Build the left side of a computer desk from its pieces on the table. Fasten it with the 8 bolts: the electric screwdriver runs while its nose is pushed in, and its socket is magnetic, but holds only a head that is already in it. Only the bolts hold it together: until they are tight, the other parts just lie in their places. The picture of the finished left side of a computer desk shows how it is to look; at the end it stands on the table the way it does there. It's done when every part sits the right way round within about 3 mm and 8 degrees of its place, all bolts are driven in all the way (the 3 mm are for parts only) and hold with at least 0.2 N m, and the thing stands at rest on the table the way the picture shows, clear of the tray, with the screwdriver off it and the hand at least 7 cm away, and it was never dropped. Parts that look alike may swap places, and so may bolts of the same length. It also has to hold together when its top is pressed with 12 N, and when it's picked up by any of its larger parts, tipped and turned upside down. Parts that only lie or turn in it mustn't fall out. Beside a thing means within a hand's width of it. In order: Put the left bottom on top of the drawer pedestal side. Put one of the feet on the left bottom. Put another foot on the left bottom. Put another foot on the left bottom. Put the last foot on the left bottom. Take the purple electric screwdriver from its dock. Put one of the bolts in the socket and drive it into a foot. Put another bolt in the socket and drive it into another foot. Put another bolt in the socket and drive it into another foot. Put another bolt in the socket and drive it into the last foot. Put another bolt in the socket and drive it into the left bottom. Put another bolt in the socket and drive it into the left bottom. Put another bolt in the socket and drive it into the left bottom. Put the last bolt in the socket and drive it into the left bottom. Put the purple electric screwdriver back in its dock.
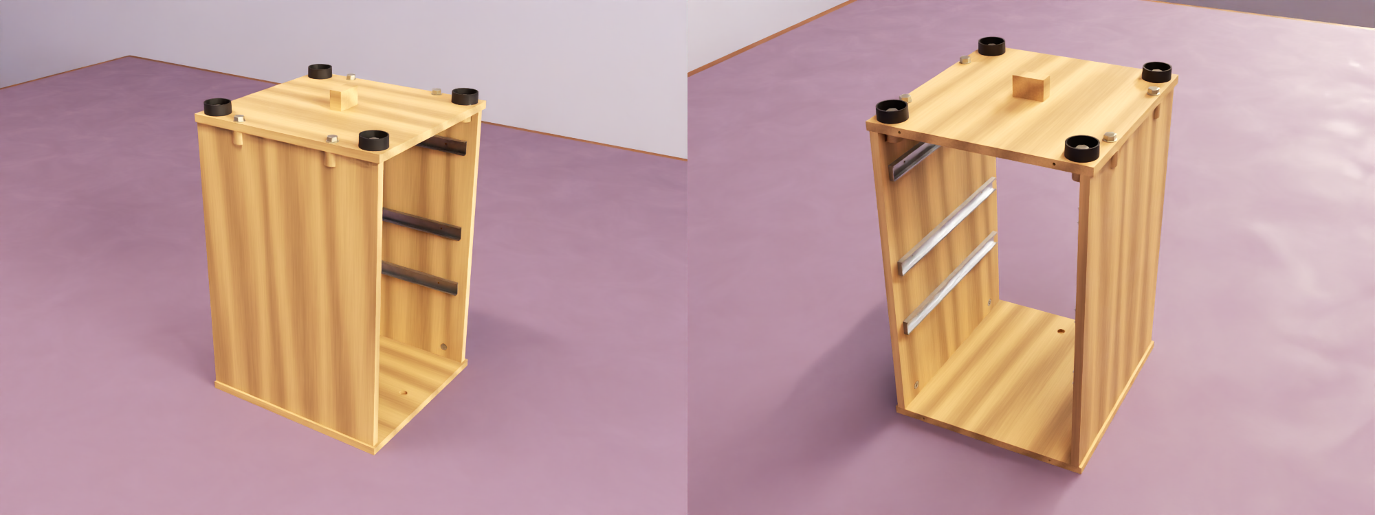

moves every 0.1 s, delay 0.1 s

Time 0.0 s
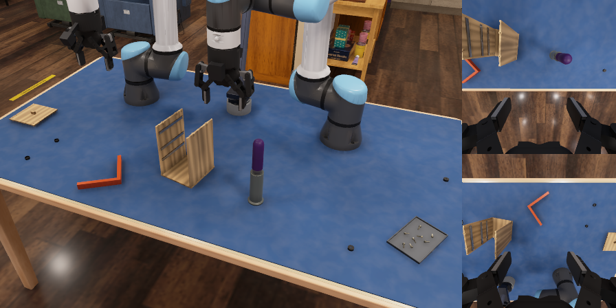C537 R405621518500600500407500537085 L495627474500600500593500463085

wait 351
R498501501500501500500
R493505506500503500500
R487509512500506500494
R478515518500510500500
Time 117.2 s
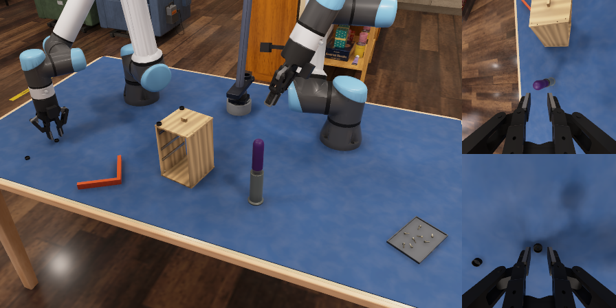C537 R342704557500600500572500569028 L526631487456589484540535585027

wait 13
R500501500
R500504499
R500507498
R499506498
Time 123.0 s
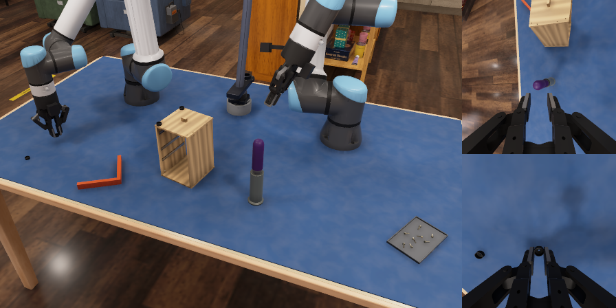C537 R345699555500600500572501569015 L527631487457589484540535585027

R540468489
R544471488
R546473488
R546474487
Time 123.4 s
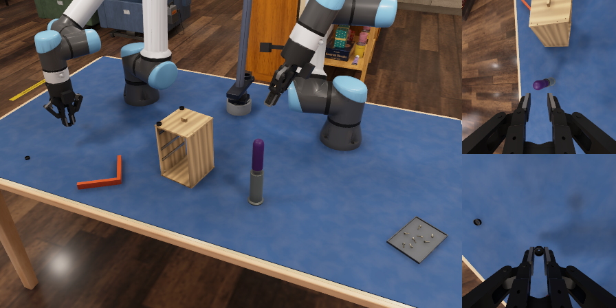C537 R365684550499600500572501569015 L526631487457589484540535585027

R546473487
R546473487
R546474488
R546474487
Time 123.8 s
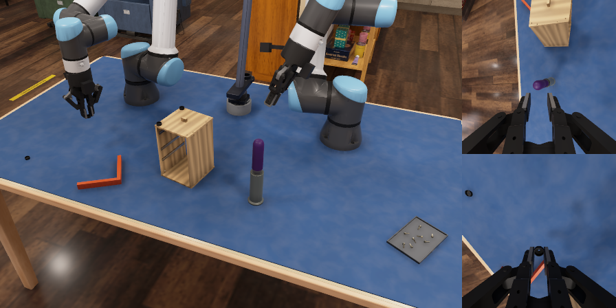C537 R385672545499600500572501569015 L526631487457589484540535585027

R547475486
R548478486
R549479486
R549481486
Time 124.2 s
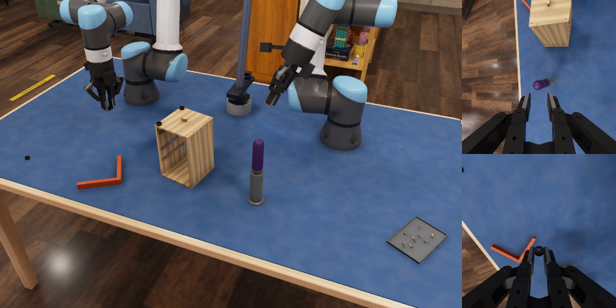C537 R406662539499600500572501569015 L526631487457589484540535585027

R550483486
R550485485
R550487485
R551488486
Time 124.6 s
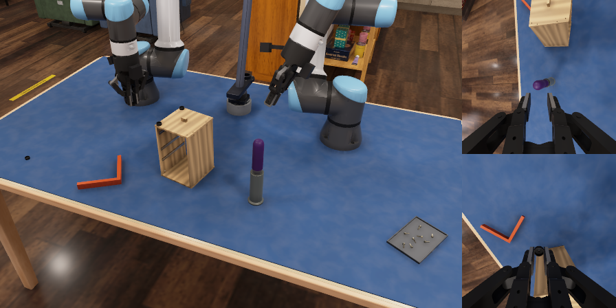C537 R425656533499600500572501569015 L526631487457589484540535585027

R552490485
R552492485
R553494486
R552494486
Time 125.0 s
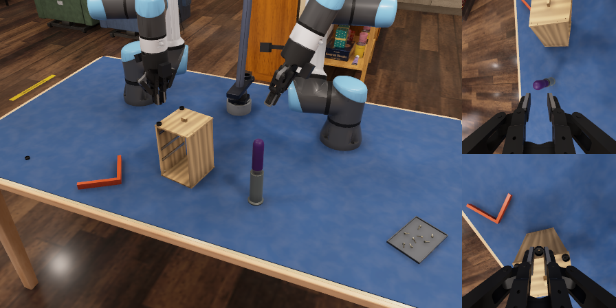C537 R448651527499600500572501569015 L526631487457589484540535585027

R552495485
R552497485
R550499486
R543505489
